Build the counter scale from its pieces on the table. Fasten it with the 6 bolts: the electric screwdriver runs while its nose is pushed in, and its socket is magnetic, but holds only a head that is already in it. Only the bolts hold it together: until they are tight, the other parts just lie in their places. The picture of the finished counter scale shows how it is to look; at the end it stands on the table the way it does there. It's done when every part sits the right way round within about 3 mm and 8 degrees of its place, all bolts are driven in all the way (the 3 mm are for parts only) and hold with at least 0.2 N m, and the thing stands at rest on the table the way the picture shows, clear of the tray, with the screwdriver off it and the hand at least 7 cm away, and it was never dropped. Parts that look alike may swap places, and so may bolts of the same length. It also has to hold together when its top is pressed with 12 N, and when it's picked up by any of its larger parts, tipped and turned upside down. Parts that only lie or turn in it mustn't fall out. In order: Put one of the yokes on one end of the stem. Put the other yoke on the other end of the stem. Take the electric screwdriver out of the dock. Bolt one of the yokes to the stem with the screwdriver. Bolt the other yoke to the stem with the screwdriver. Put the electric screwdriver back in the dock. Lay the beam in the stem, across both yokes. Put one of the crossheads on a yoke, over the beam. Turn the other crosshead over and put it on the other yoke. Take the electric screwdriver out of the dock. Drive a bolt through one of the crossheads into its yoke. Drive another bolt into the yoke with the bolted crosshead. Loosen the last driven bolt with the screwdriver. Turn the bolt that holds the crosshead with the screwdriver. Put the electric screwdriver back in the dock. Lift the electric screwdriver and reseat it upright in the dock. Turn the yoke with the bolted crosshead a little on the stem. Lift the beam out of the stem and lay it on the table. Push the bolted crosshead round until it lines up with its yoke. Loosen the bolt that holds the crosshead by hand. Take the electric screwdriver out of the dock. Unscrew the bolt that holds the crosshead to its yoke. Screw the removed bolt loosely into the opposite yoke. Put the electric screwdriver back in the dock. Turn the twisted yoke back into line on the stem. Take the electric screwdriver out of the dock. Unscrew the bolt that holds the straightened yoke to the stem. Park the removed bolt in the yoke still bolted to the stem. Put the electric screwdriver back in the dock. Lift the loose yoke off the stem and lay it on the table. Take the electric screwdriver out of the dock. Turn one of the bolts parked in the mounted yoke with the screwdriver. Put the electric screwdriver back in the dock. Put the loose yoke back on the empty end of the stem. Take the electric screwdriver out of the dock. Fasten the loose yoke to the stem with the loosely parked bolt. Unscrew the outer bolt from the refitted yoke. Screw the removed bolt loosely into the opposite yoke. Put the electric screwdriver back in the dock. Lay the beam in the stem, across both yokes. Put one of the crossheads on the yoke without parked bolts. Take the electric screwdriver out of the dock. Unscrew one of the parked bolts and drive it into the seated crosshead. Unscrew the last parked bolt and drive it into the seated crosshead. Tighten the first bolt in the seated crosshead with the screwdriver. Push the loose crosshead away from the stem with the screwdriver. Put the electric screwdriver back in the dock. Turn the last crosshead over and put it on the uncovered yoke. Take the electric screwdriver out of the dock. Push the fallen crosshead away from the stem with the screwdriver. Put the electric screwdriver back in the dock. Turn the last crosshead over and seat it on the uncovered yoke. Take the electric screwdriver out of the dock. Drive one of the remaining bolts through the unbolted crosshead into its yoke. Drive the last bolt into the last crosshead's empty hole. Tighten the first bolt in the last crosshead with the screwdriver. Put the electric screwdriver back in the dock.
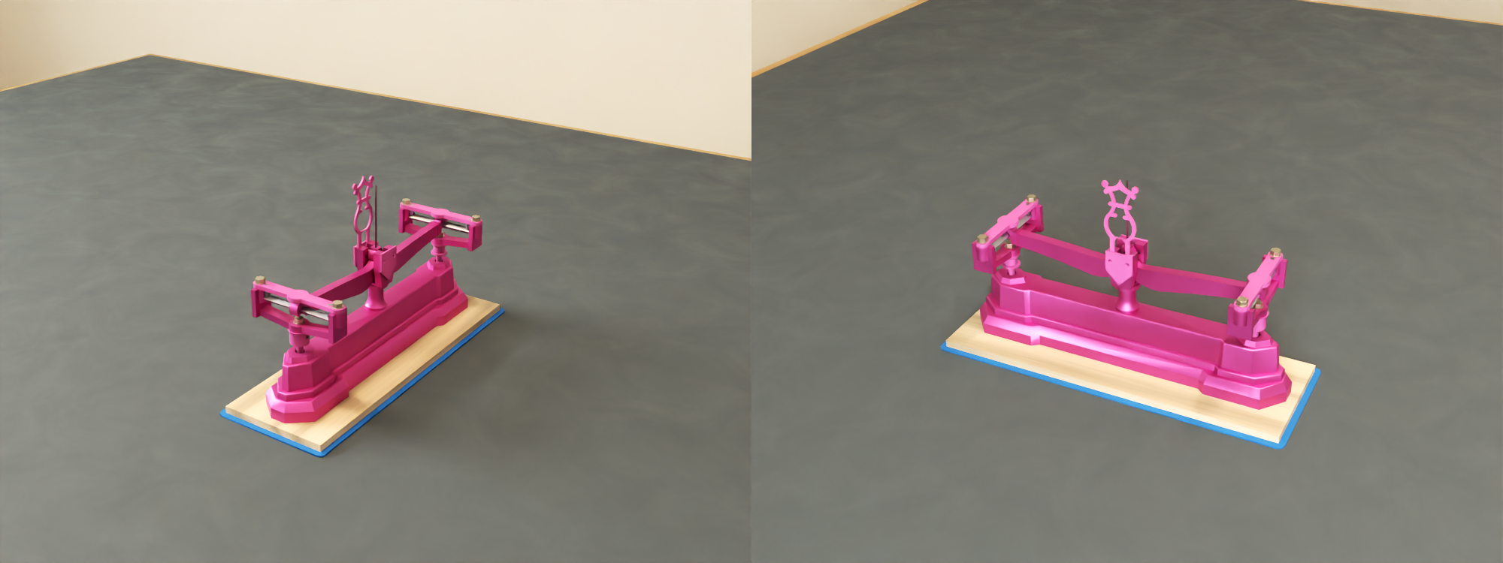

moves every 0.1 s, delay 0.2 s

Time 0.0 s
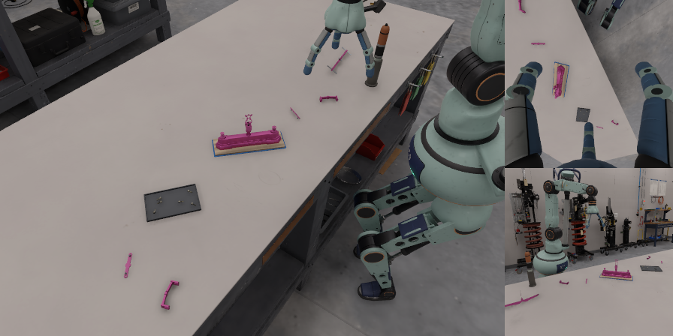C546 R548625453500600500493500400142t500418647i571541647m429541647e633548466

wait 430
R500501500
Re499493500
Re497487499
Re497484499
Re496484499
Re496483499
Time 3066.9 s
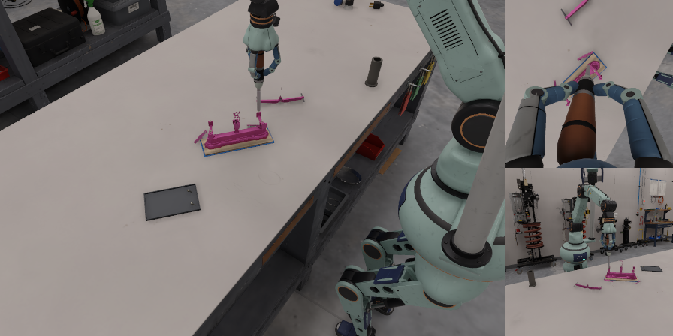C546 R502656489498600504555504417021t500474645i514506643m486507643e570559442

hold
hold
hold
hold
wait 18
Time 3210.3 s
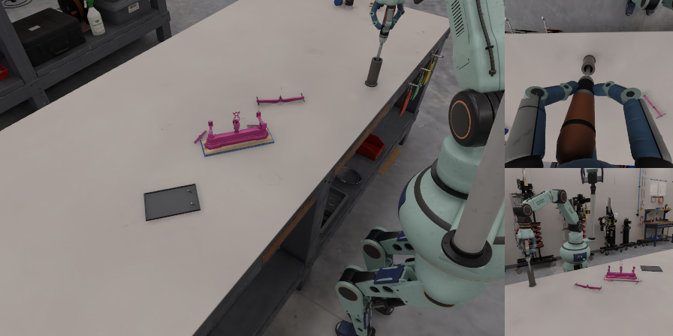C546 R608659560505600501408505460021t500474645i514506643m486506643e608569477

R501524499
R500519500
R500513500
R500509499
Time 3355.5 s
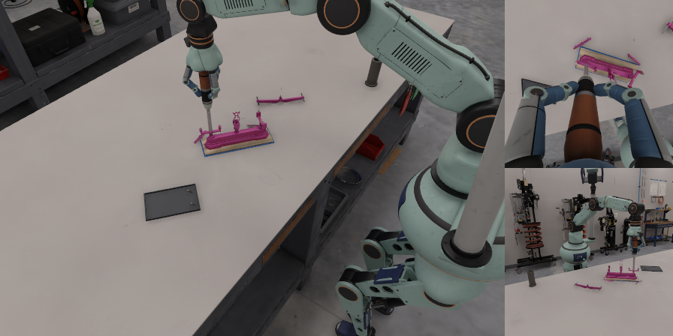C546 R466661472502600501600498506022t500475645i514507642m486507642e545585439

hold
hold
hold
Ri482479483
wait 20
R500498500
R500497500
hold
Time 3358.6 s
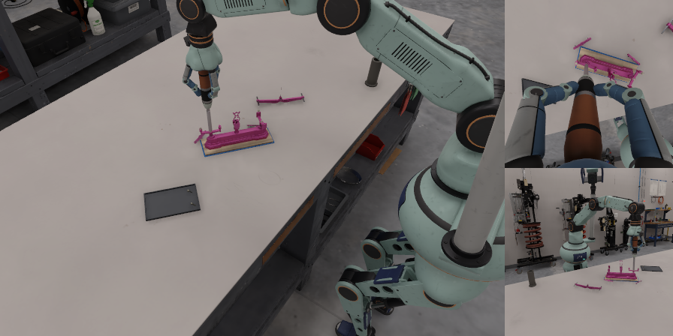C546 R466661472502600501600498506022t500474645i514507642m486507642e545585439

R500502500t501528484
R500502500
R500499500t501528485
Rt501528485
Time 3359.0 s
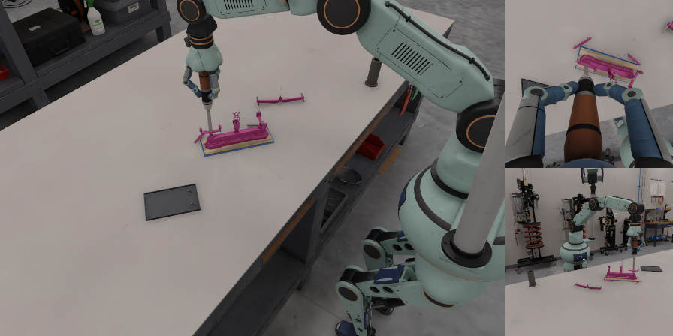C546 R466662472502600501600498506022t500474645i514507642m486507642e545585439

hold
Rt501528484
Rt501528484
hold
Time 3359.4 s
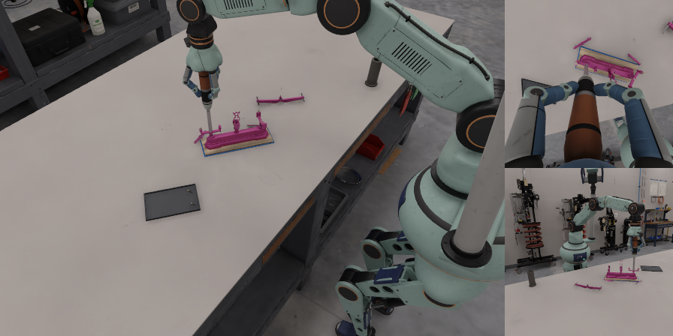C546 R466662472502600501600498506022t500474645i514507642m486507642e545585439

hold
Ri481480483
hold
hold
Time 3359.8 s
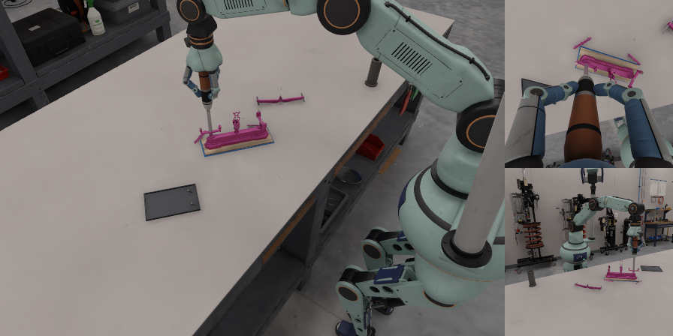C546 R466662472502600501600498506022t500474645i514507642m486507642e545585439

Rt501528484
Rt501528484
Rt501528484
Rt501528484
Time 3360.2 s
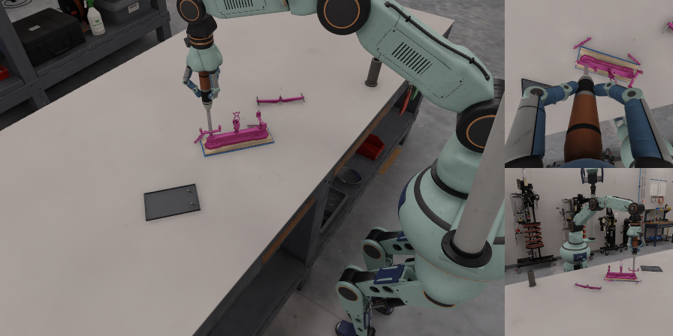C546 R466662472502600501600498506022t500474645i514507642m486507642e545585439

Rt501528484
Rt501528484
Rt501528484
Rt501528484
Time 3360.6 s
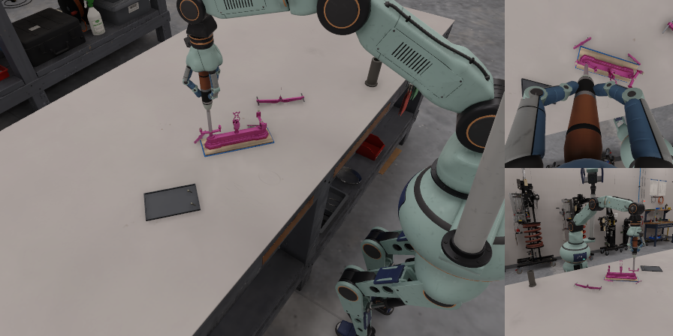C546 R466662472502600501600498506022t500474645i514507642m486507642e545585439

Rt501528484
Rt501528484
Rt501528484
Rt501528484
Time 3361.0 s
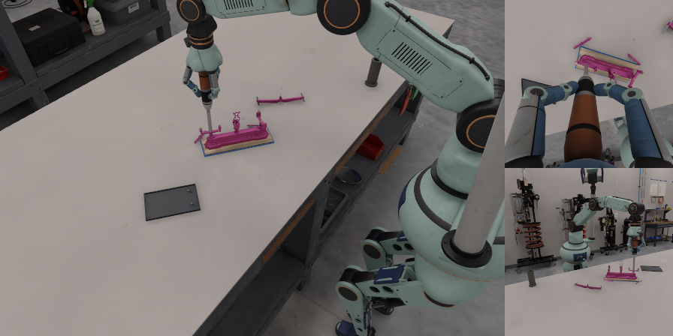C546 R466662472502600501600498506022t500474645i514507642m486507642e545585439

Rt501528484
Rt501528484
Rt501528484
Rt501528484
Rt501528484
R500499500500498500500t501528484
R501500500500491500500t501528484
R501500501500481500500
R500500502500469500500
R499501502500460500500
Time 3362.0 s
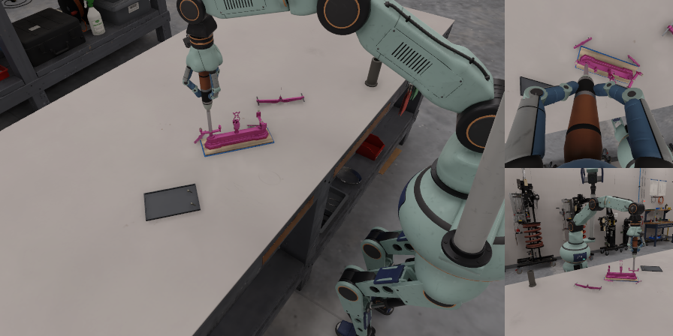C546 R466662472502600501599498517022t500474645i514507642m486507642e545584439

R499501502501456500500
R499501502501456500500
R499501502500456500500
R499501502500456500500
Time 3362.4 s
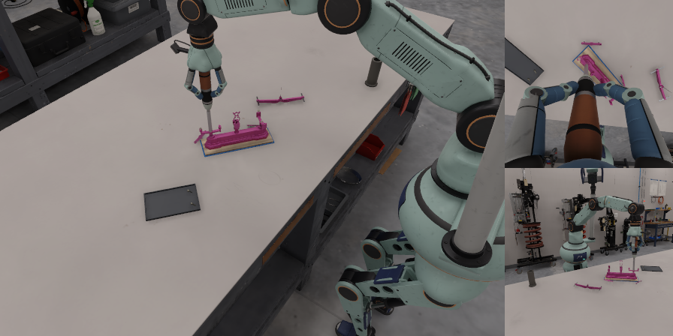C546 R466662473500600502572498570022t500474645i514507642m486507642e545584440

R498501501500456500500
R498500500500456499500
R498500500501455499500
R497500500500455500500t501529484
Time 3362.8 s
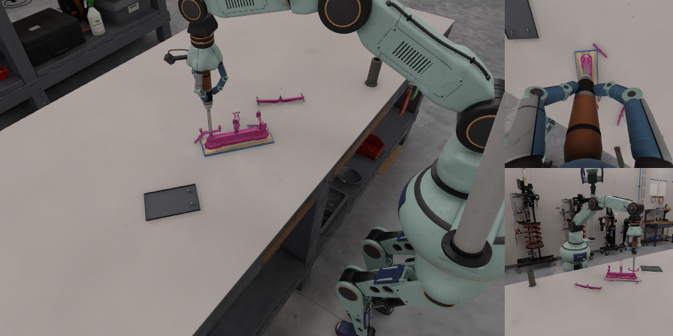C546 R465662473499600502513499599022t500474645i514507642m486507642e545585440

R498500500500456500500t501529484
R498499500500456500500t501529484
R498499499500456500500t501528485
R499499498500456500500t501528484
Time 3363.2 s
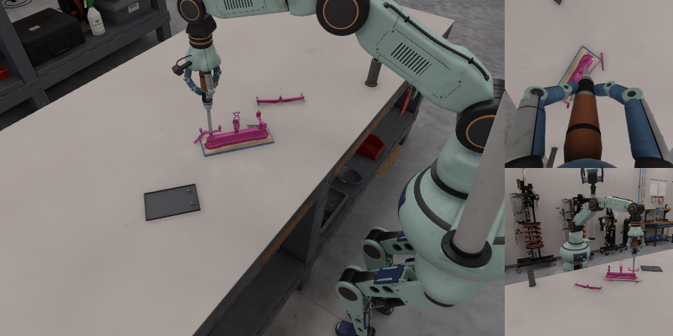C546 R464662473498600501447498585022t500474645i514507642m486507642e545586440

R499499498500456500500t501528484
R499499498500456500500t501529484
R500498498500456499500t501529484
R500498497500456499500
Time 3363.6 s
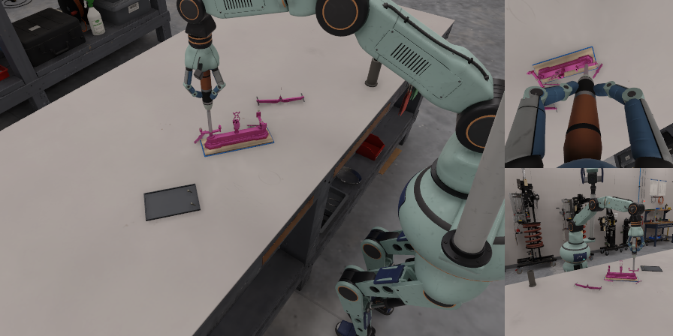C546 R463662473498600500406498533022t500474645i514507642m486507642e545586440

R500498497500456500500t501530483
R501498498500455500500t501529484
R501499498500455500500
R501499498500456500500t501529484
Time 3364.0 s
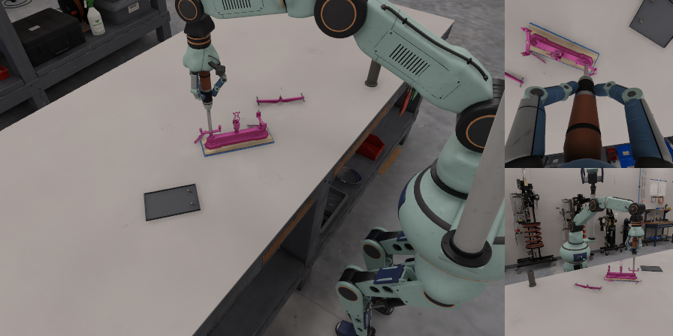C546 R463662472499600498406498466022t500475645i514507642m486507642e544587440

R502499498500456499500t501528484
R503499498500456499500t501528484
R503499499500455500500t501529484
R503499499500455500500t501529484
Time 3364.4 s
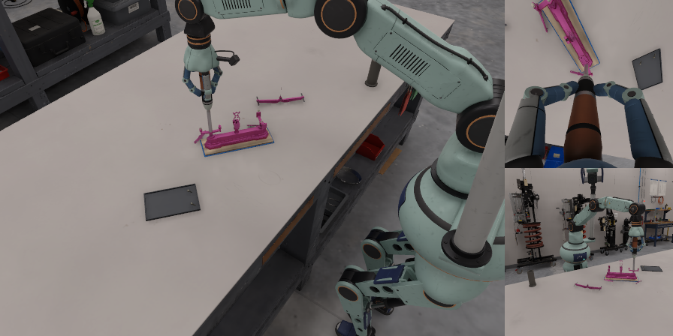C546 R464662471500600498440498420022t500474645i514507642m486507642e544587440

R503499499500456500500
R502499499500459499500t501528484
R502499500500467499500
R501499500500478500500
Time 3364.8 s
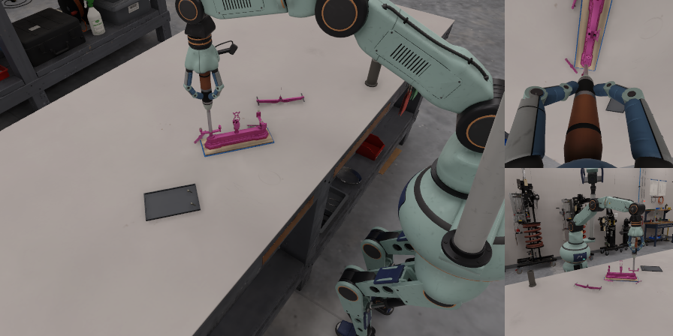C546 R465662471501600498513498401022t500474645i514507642m486507642e544586440

R501499500500489500500
Rt501528484
hold
hold
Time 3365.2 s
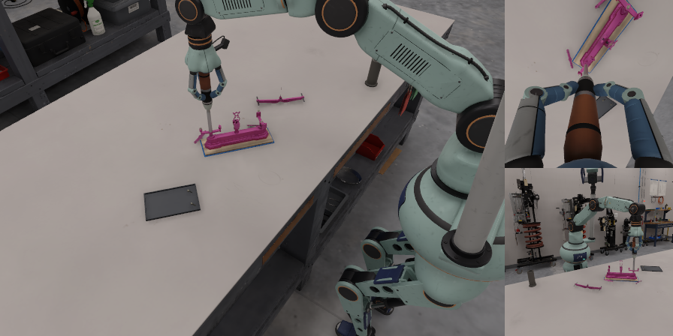C546 R465662471502600498540498408022t500474645i514507642m485507642e544586440

hold
hold
hold
hold
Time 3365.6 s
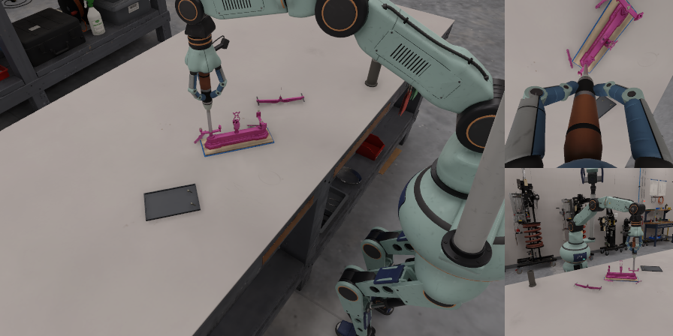C546 R465662471502600498540498408022t500474645i514507642m486507642e544586440

hold
hold
hold
hold
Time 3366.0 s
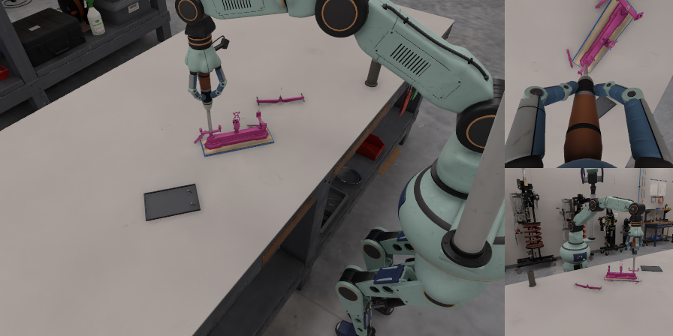C546 R465662471502600498540498408022t500474645i514507642m486507642e544586440

hold
hold
hold
hold
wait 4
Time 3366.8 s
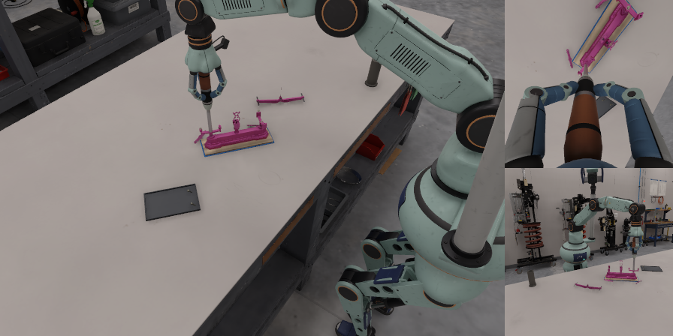C546 R465662471502600498540498408022t500474645i514507642m486507642e544586440

hold
hold
hold
hold
hold
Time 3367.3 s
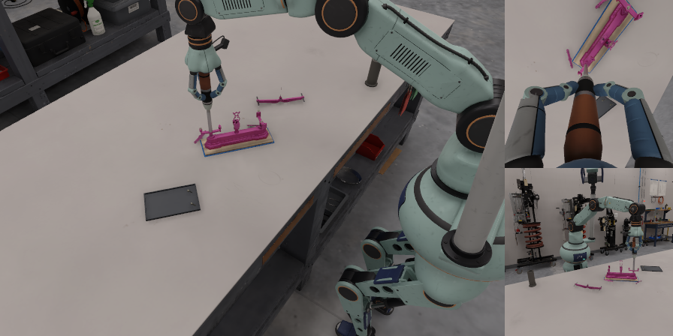C546 R465662471502600498540498408022t500474645i514507642m486507642e544586440

hold
hold
hold
Rm516485487
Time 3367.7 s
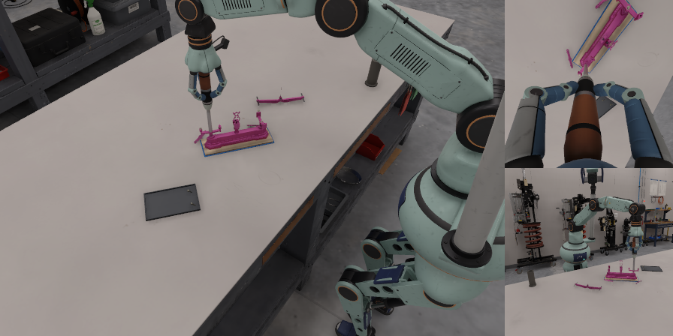C546 R465662471502600498540498408022t500474645i514507642m486507642e544586440

hold
hold
hold
hold
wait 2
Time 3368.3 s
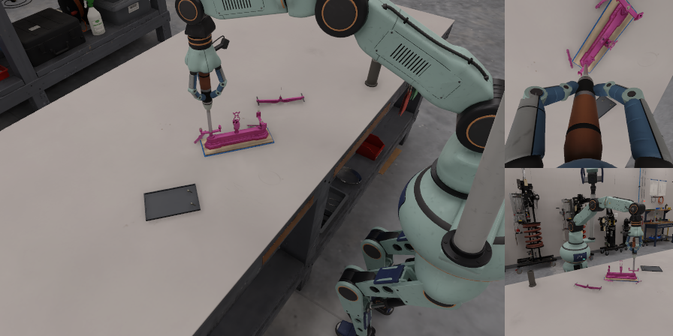C546 R465662471502600498540498408022t500474645i514507642m486507642e544586440

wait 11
Ri482479482
hold
hold
Ri482479483
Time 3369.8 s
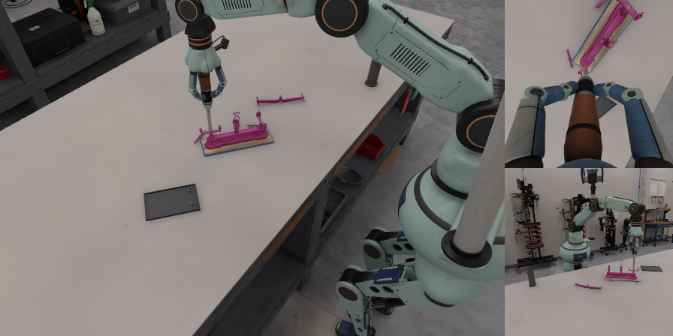C546 R465662471502600498540498408022t500474645i514507642m486507642e544586440

hold
hold
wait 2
R500498500
R500496500
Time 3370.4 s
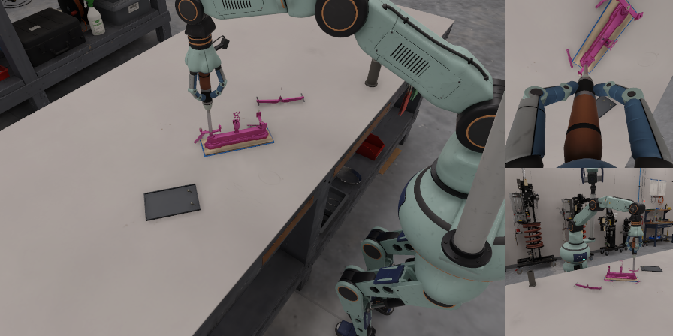C546 R465662471502600498540498408022t500474645i514507642m486507642e544586440

R501493500
R501489500
R500489500501504500500t501529484
R499490499501509500500
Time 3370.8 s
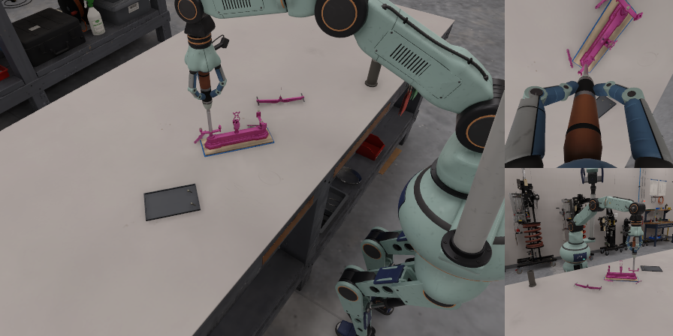C546 R465660471502600498540498408022t500474645i514507642m486507642e545586440

R499492499500516500500
R499494499500522500500
R499497500500527500500
R498499499501531500500
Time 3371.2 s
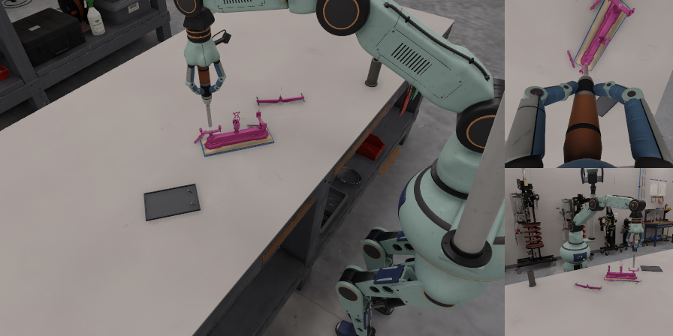C546 R465657470501600499522498403022t500474645i514507642m486507642e545585439

R498500499501533500500
R498500499500533500500
R498500500500533500500
R499500501500532500500
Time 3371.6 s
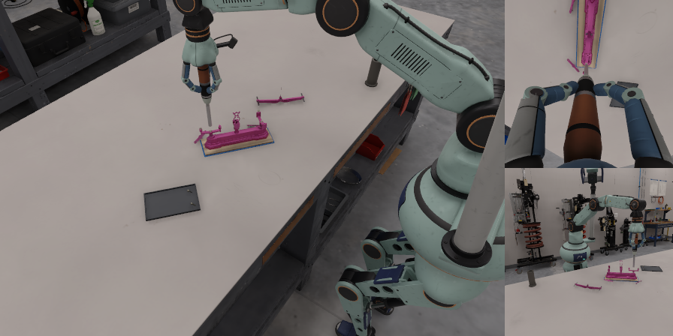C546 R464656470501600499482499402022t500474645i514507642m486507642e544585439

R499500500500533500500
R498500500501533500500
R498500500501533500500
R499500501500532501500
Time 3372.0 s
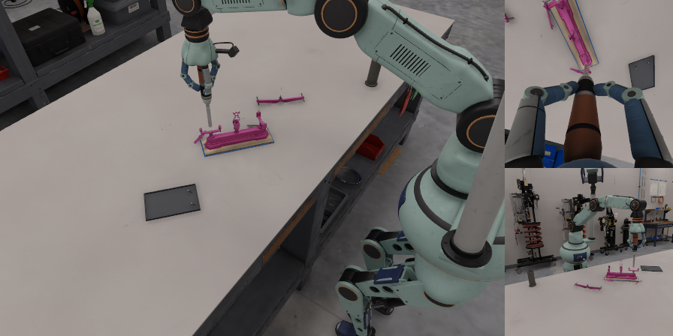C546 R463657470501600499431500427022t500474645i514507642m486507642e544587439

R500499502500532501500
R501499502500533500500i481480483
R500500502500533500500
R500500502500533501500
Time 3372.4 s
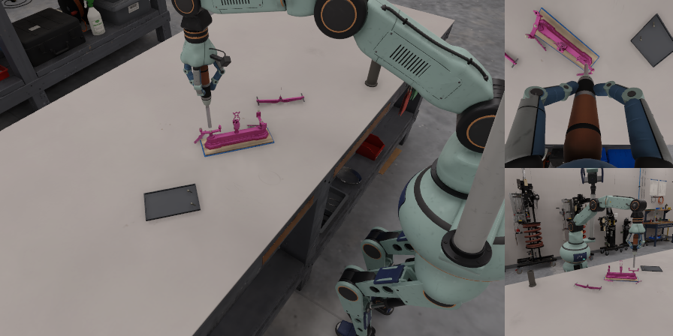C546 R463657471500600500405500469022t500474645i514507642m486507642e544587439

R500499502500533501500
R500499502500533500500
R501500502500533500500
R501500502500532500500
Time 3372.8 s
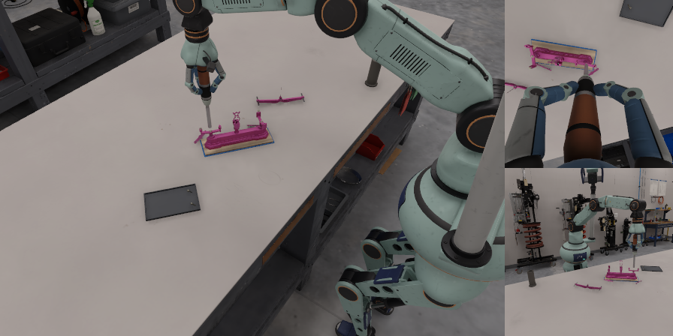C546 R463657472499600500402499520022t500474645i514507642m486507642e544587439

R501500502500532500500
R501500501500533500500
R501500501500533501500
R502500501500533501500
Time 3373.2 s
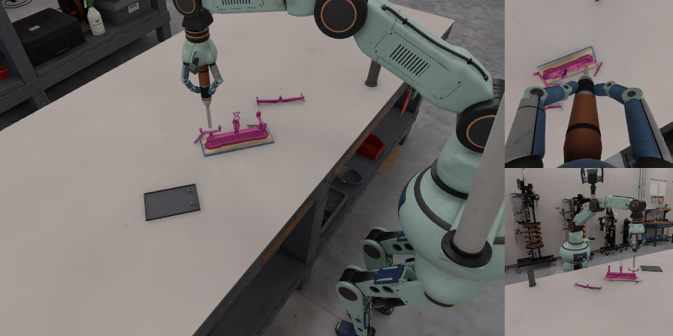C546 R463658472500600500419499559022t500474645i514507642m486507642e544587440

R503500501500533500500
R502499501500532500500
R502500501499532500500
R502500501499533500500
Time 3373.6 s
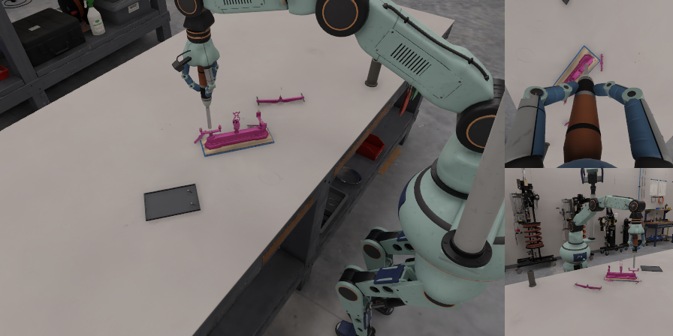C546 R464658473500600501464499593022t500474645i514507642m486507642e545586440

R502500500500533500500
R502500500500533500500
R502500500500533500500
R502500500500533500500
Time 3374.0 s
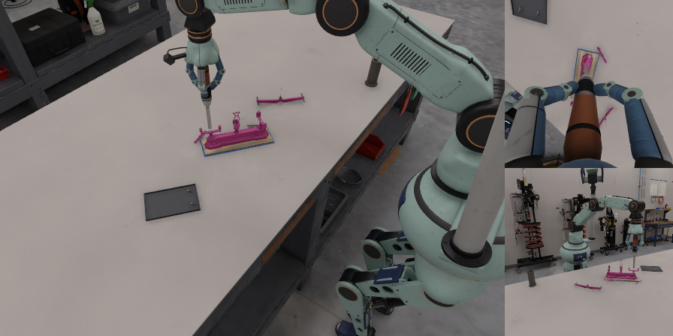C546 R465659473500600501514499599022t500474645i514507642m486507642e545585440

R502500499500532500500
R502500498500532500500
R502499498501533500500
R501499498501533500500
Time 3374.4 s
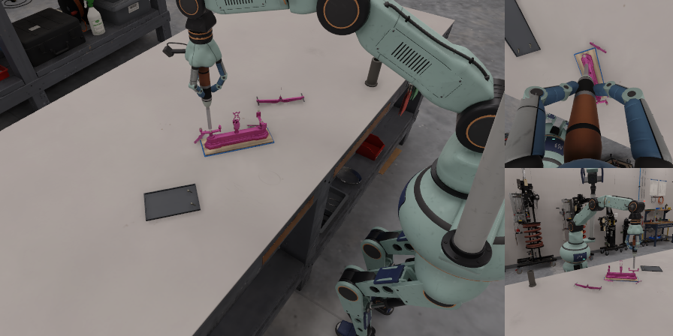C546 R466659473501600501560499580022t500474645i514507642m486507642e545585440

R501500498500533500500
R501500498500532500500
R501500498500529500500
R501499498500525500500
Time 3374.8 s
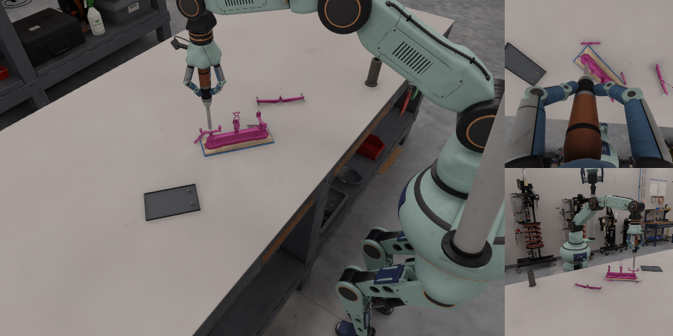C546 R466659472501600501591498541022t500474645i514507642m486507642e545584439

R501500499500518500500
R501500499500511500500
R500499499500505500500
hold
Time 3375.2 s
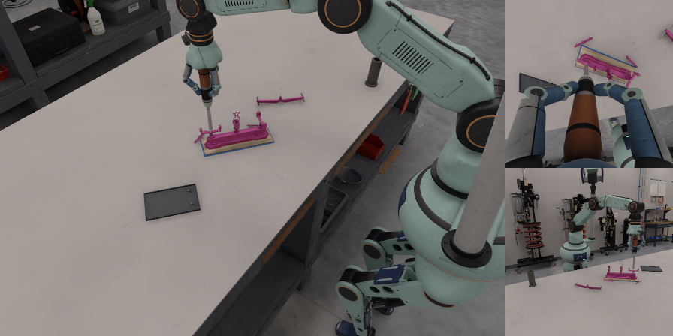C546 R466660472502600501600498509022t500474645i514507642m486507642e545584439

R500499500
hold
hold
hold
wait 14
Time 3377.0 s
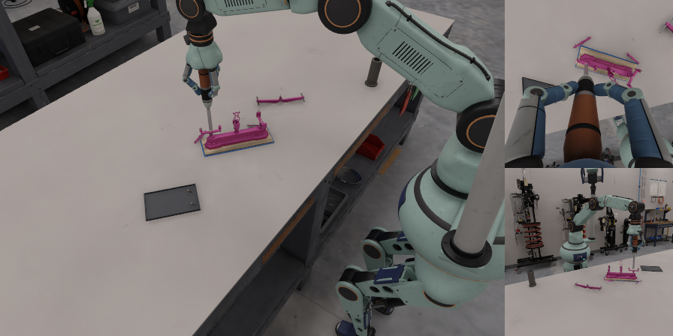C546 R466660471502600501600498507022t500474645i514507642m486507642e545584439

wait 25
R500500500
R500501500
R500502500
R500503500
R500503500
R500503500
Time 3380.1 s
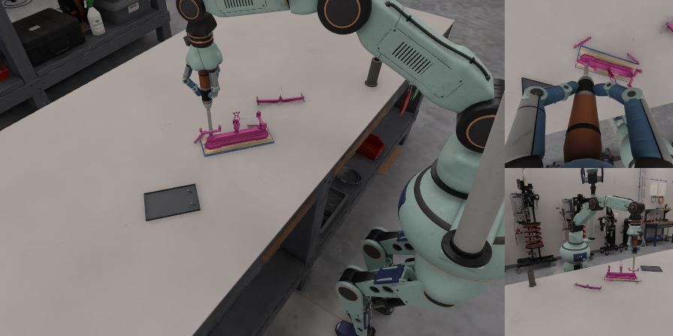C546 R466661472502600501600498507022t500474645i514507642m486507642e545584439

R500503500t501529484
R500499500
Rt501528484
hold
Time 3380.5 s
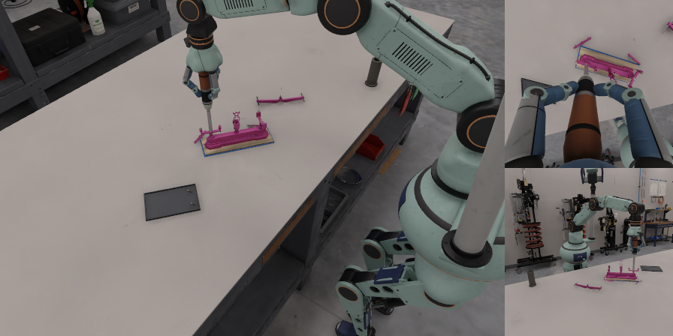C546 R466661472502600501600498507022t500474645i514507642m486507642e545585439

Rt501529483
hold
Rt501529484
Rt501528484
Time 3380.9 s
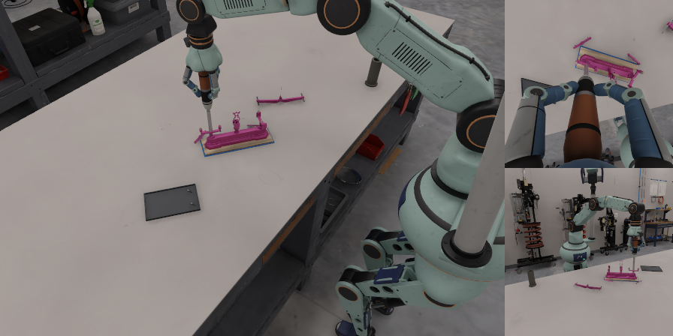C546 R466661472502600501600498507022t500474645i514507642m486507642e545585439

Rt501528484
Rt501529484
hold
Rt501529484
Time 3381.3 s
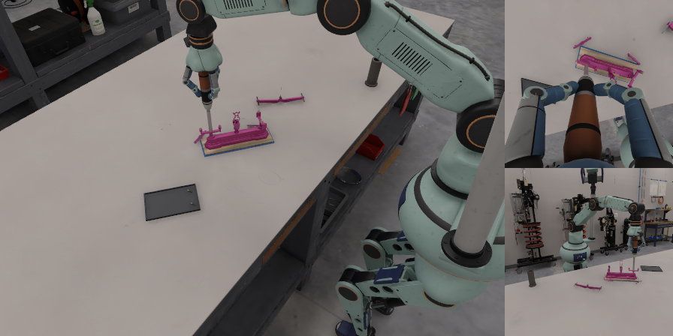C546 R466661472502600501600498507022t500474645i514507642m486507642e545585439

hold
hold
hold
hold
hold
Ri480481482
hold
Rt501529484
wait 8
R500498500
R500497501
hold
hold
R500500500
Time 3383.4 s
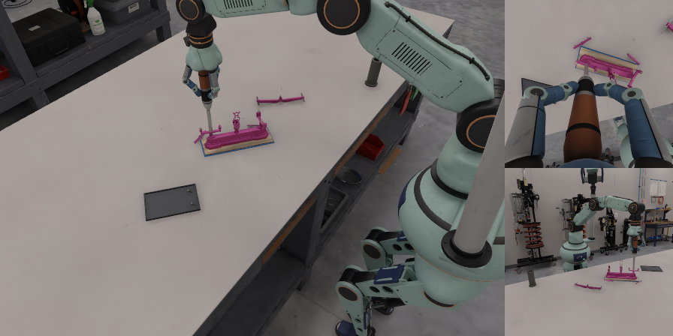C546 R466661472502600501600498507022t500474645i514507642m486507642e545585439

R500501500
R500501500
R500502500
R500503500
R500499500
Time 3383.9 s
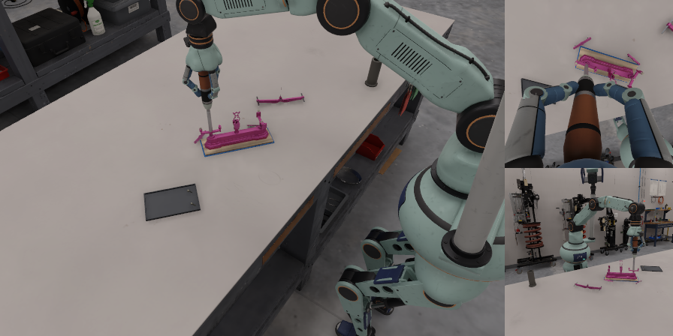C546 R466661472502600501600498507022t500474645i514507642m486507642e545585439

Rt501529484
hold
hold
hold
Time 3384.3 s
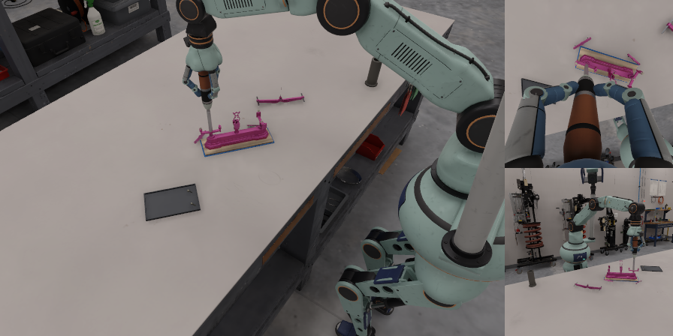C546 R466661472502600501600498507022t500474645i514507642m486507642e545585439

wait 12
Ri481480482
hold
hold
hold
Rt501529484
Rt501529484
hold
hold
hold
R500499500500496500500
R500500501500489500500
